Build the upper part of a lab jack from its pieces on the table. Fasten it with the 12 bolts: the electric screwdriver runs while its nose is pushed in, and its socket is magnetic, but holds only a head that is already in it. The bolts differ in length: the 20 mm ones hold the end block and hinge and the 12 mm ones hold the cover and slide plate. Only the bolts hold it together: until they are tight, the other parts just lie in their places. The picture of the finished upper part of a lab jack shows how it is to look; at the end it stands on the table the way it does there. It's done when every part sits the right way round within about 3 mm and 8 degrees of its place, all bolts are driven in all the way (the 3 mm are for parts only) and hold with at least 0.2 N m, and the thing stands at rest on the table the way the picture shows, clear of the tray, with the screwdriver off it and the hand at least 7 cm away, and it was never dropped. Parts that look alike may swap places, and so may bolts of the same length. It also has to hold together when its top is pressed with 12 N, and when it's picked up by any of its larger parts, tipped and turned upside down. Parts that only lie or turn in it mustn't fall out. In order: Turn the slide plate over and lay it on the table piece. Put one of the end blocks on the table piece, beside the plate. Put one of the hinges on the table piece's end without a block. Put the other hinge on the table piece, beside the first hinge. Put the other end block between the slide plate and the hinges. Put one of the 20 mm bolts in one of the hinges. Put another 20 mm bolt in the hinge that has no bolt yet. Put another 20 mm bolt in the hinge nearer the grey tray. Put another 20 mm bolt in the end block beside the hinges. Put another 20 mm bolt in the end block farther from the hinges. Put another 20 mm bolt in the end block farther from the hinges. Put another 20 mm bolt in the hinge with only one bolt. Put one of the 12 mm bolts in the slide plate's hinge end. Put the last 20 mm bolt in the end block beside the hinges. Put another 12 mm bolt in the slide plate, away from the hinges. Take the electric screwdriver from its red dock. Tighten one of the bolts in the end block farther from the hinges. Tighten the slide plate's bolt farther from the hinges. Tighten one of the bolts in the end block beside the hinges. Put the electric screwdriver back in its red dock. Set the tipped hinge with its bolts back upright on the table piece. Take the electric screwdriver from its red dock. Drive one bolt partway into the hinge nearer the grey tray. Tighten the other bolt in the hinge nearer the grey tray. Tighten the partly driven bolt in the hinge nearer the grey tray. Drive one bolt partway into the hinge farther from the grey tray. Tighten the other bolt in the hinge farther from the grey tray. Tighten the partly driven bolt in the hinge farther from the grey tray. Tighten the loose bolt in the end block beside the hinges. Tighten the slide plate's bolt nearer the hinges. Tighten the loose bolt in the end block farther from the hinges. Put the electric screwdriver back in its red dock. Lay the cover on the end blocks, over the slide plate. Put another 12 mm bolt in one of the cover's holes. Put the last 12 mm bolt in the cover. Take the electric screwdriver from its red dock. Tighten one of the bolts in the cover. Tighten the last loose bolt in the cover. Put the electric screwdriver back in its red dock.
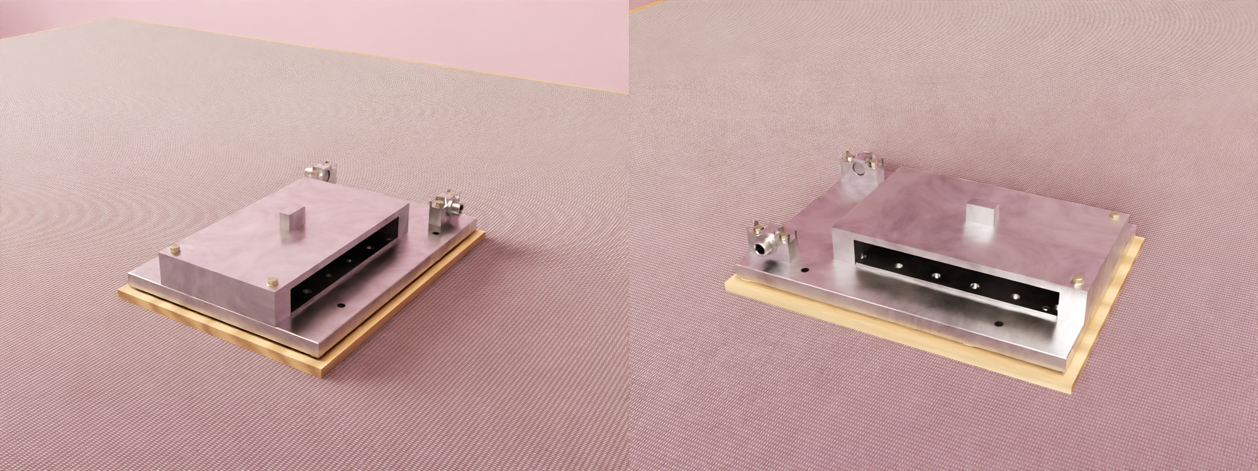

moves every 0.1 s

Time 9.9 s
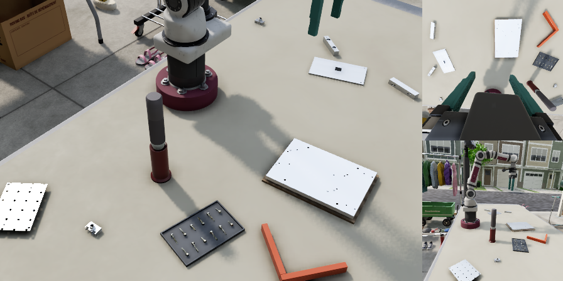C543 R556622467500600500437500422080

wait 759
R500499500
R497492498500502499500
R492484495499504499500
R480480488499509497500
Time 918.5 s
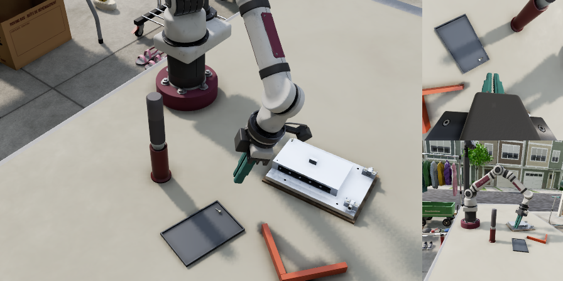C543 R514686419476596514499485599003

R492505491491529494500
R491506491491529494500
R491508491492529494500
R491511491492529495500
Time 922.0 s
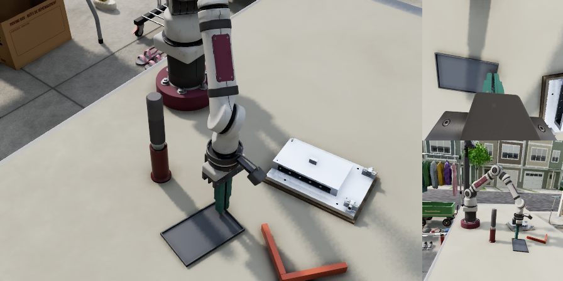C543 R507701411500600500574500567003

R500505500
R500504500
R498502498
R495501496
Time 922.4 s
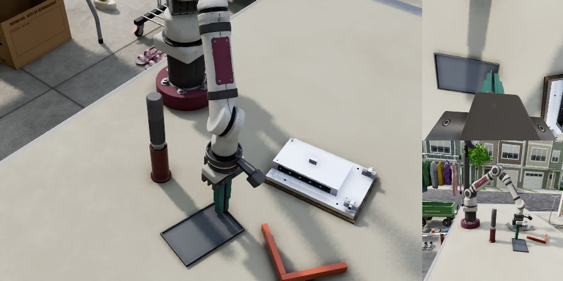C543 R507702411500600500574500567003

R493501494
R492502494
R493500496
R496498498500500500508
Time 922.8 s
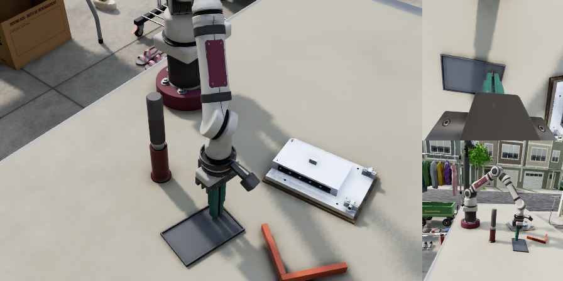C543 R504702409500600501574500567003

R499497499
R500497500
R500498500
hold
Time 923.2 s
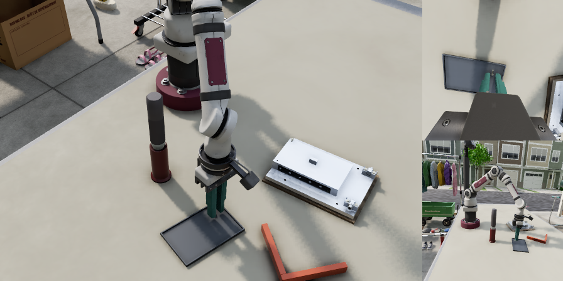C543 R504701409500600500574500567011

hold
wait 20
R501500499502504501500
R502501497504508503500
R502505497503507503500
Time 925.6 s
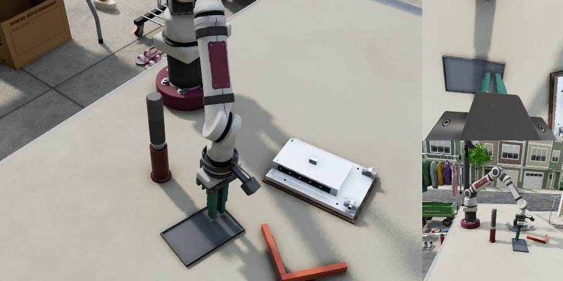C543 R504701408498600504579499562011

R501508499
R500507500
hold
hold
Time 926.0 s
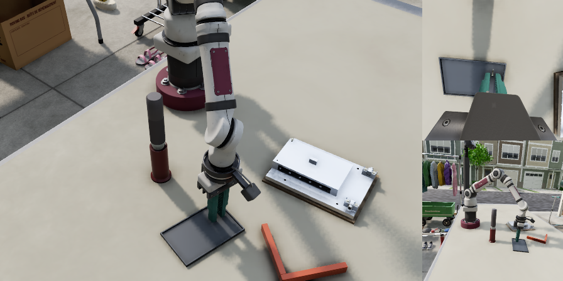C543 R504703408497600504579500561011

R500500500500500500488
hold
hold
hold
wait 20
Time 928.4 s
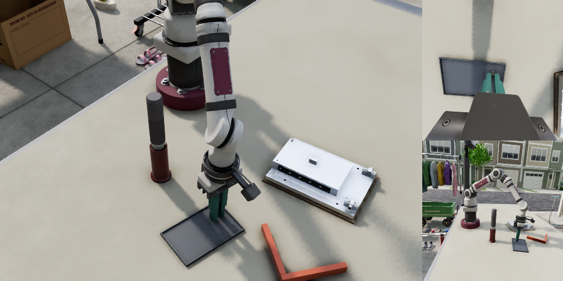C543 R504703408497600505579500561006

R500498499
R500493499
R500485500
R501475501500499498500
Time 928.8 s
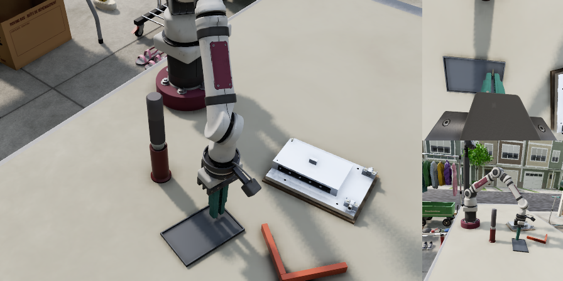C543 R504699408497600504579500561006

R504467503500496495500
R510468509501489489500
R515474514501482482500
R517481517501479478500
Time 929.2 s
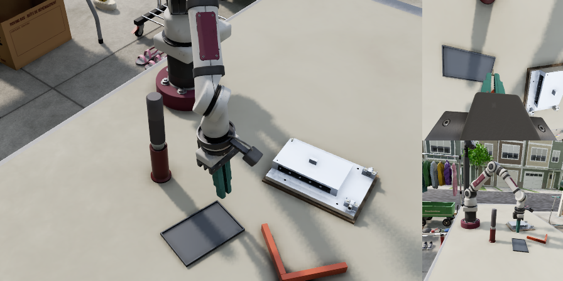C543 R509687412515599505565486575006

R518486518501479477500
R518489518501479477500
R518490517501479477500
R517492517501478477500
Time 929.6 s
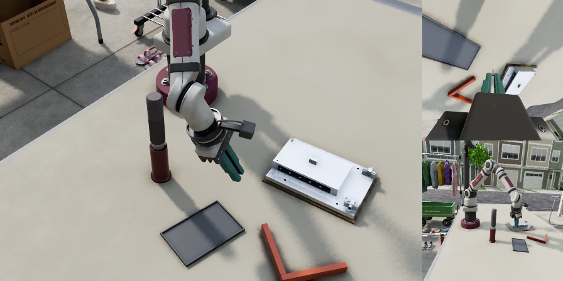C543 R516682419543589515533470590006

R517494517501478477500
R517496518501479477500
R517496519501479477500
R518497518501479477500
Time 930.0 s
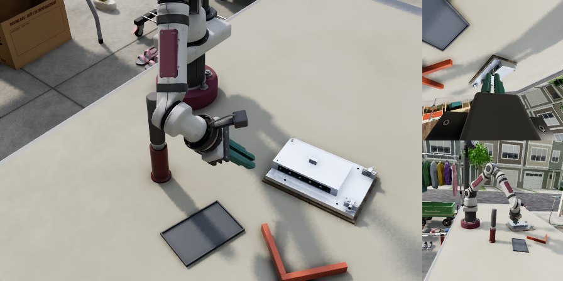C543 R523679427562572532493465593006

R518498517501479477500
R518500517500479477500
R518502517500479477500
R517503517500479477500
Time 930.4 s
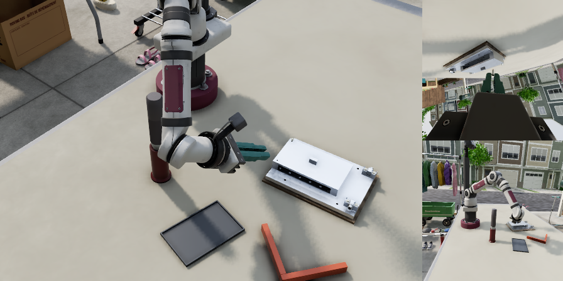C543 R531679434569550553454473585006

R517503518500479478500
R517504518500479478500
R517507517500480479500
R514513513501485483500
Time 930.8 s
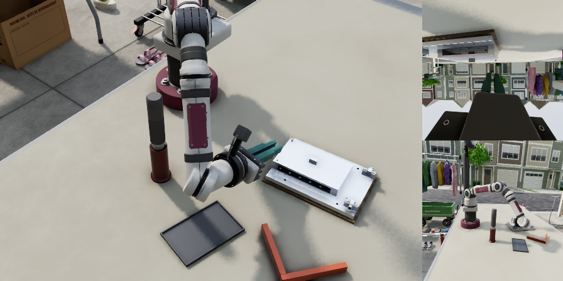C543 R537682441562529573426492567006

R509518508500490488500
R504517504500495494500
R502513501
R501508500
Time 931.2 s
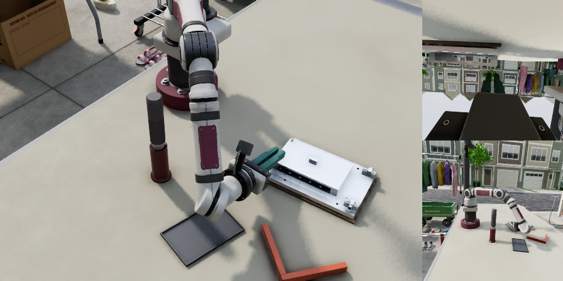C543 R539688443559524577421497562006

hold
hold
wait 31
R499501500
hold
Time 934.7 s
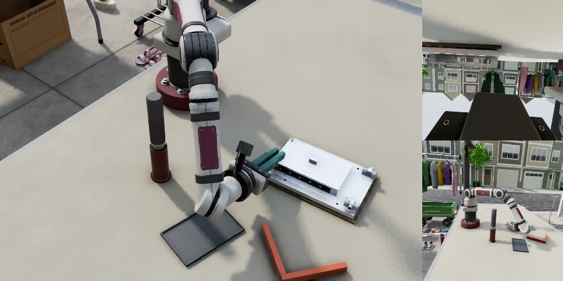C543 R539688443559524577421497562006

R499502500
R499503500
R500503500
hold
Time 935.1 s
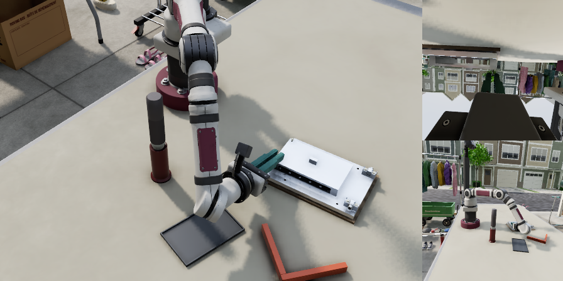C543 R539689443559524577421497562006

R500503500
R500504500
R500504500
hold
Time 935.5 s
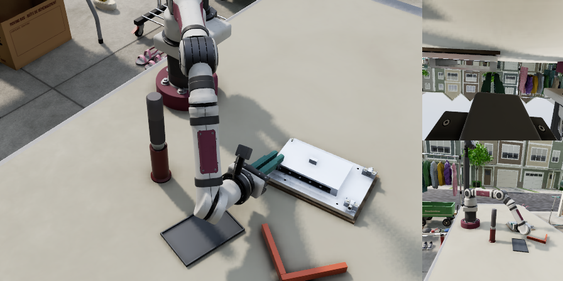C543 R539691443559524577421497562006

hold
hold
hold
hold
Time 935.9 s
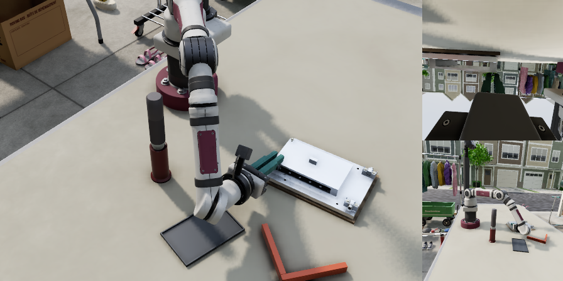C543 R539691443559524577421497562006

hold
hold
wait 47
R500500500500500500514
R500500500500500500506
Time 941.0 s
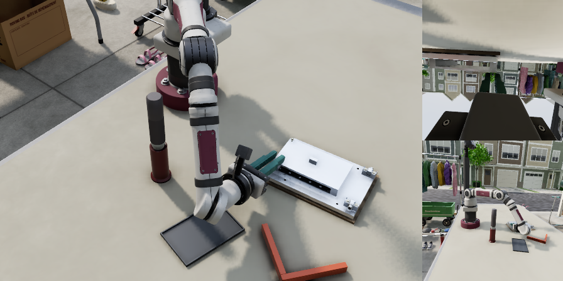C543 R539691443559524577421497562017

hold
hold
R500497500
R500490500
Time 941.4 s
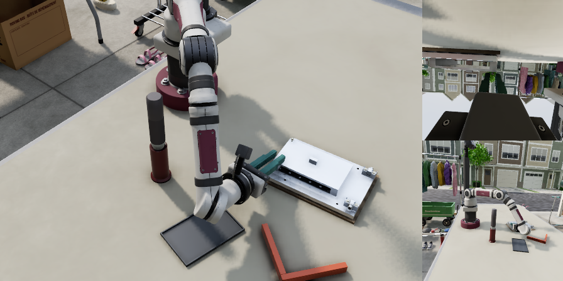C543 R539690443560524577422497562012

R501480500
R501468501
R500458500500499500540
R498451500499498500500
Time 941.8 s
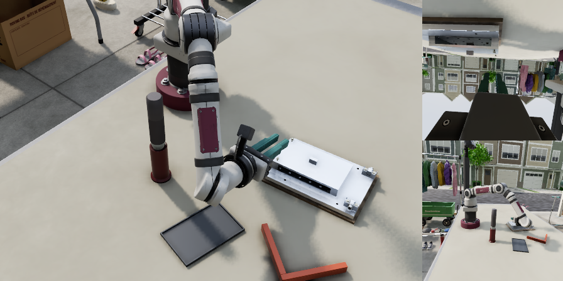C543 R539676443559525577421497562022

R493449499497496500500
R484450498492493500500
R476454497487489500500
R469458495482486501500
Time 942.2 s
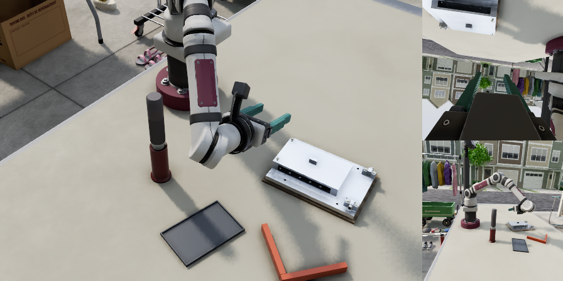C543 R531656442551537578415506553052

R465463494479483501500
R462468494477481501500
R461473495476480501500
R460476496476480502500
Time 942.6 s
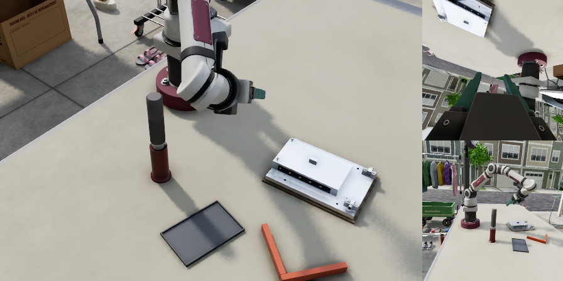C543 R516643439531564570405518525052

R459480496476480502500
R458484497476480502500
R458487498476480502500
R458490499476480502500
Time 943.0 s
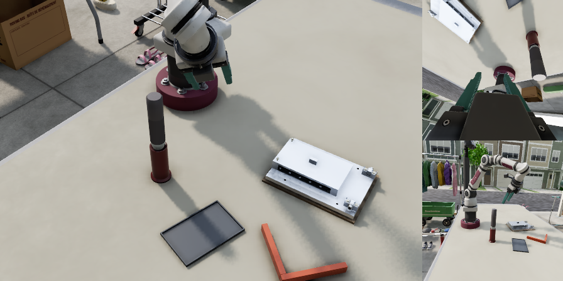C543 R498637438513586549402520492052

R458493499475481502500
R458496500475481502500
R458500500475481503500
R458505500476481503500
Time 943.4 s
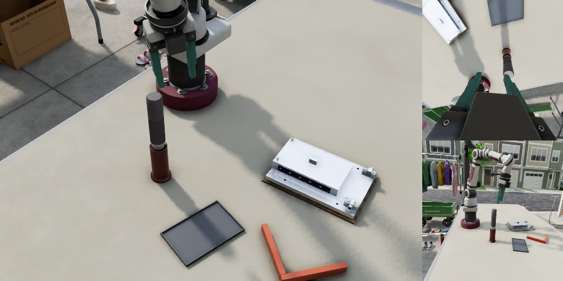C543 R481636438503598517408509461052

R464511500479484502500
R476517500486489502500
R487516500492494502500
R494509499
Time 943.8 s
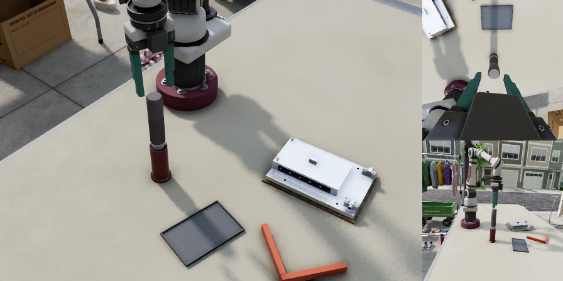C543 R472642438500600500414500448052

hold
hold
hold
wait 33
R500504500
